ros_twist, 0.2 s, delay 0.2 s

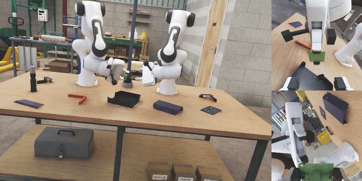R 480 -4 221, -11 97 -21, -51 -24 -83, 44. L 488 73 234, -12 -97 -20, -86 0 52, 52. Camera 1781 46 527, -95 2 -30, -1 99 10

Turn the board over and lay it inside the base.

right_twist: {linear: {x: -0.020, y: 0.002, z: -0.011}, angular: {x: -0.16, y: -0.48, z: 0.12}}
right_gripper: {position: 0.034}
left_twist: {linear: {x: -0.001, y: 0.054, z: -0.010}, angular: {x: 0.18, y: -0.48, z: -0.09}}
left_gripper: {position: 0.052}
